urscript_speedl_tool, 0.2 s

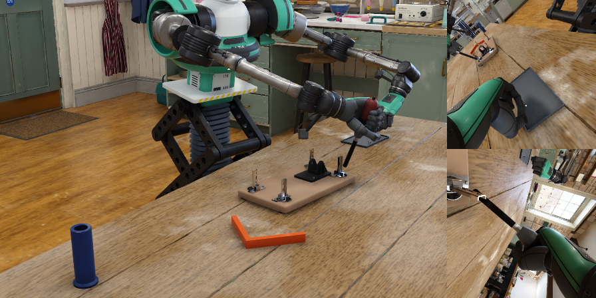R 406 442 1470, 79 43 -44, 47 4 88, 0, tips 35 63 103, 20 37 70, 6 35 70, -9 31 66, -21 29 65. L 507 571 1919, -4 100 5, 76 0 65, 0, tips 18 -41 106, 19 -54 108, 7 -44 67, -10 -41 59, -22 -40 54. Base. Camera 594, 0 31 95, 100 1 0

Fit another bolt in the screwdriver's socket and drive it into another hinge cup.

speedl(in_tool([0.000, 0.000, 0.000, 0.00, 0.00, 0.00]), a=5) # right
rq_move(255) # right
set_thumb([0.000, 0.000, 0.000]) # right
set_index([0.000, 0.000, 0.000]) # right
set_middle([0.000, 0.000, 0.000]) # right
set_ring([0.000, 0.000, 0.000]) # right
set_little([0.000, 0.000, 0.000]) # right
speedl(in_tool([0.003, -0.002, -0.007, 0.00, 0.00, -0.04]), a=5) # left
rq_move(255) # left
set_thumb([0.000, 0.000, 0.000]) # left
set_index([0.000, 0.000, 0.000]) # left
set_middle([0.000, 0.000, 0.000]) # left
set_ring([0.000, 0.000, 0.000]) # left
set_little([0.000, 0.000, 0.000]) # left
set_base([0.000, 0.000, 0.00])
